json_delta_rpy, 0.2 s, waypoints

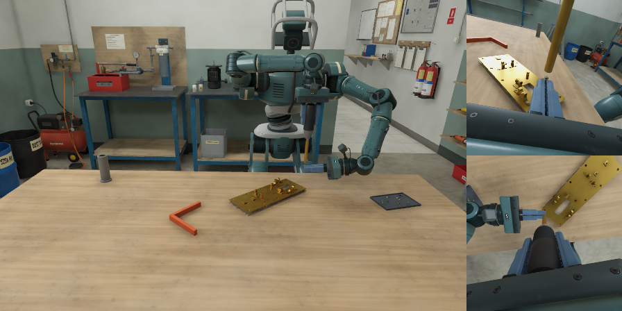R 488 1 1051, 0 0 -100, 5 -100 0, 37. L 488 10 861, -21 -97 -16, -98 21 0, 2. Base. Camera 1585 -283 1347, -93 1 -37, 0 100 0

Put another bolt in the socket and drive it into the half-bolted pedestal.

{"right": {"position": {"x": -0.3, "y": -0.7, "z": 1.2}, "rotation": {"roll": -0.1, "pitch": 0.4, "yaw": 0.0}, "grip": 0.25}, "left": {"position": {"x": 1.1, "y": 0.4, "z": 8.1}, "rotation": {"roll": 0.2, "pitch": 0.2, "yaw": 0.8}, "grip": 0.00}, "base": {"forward": 0.0, "left": 0.3, "turn_left": 0.0}}
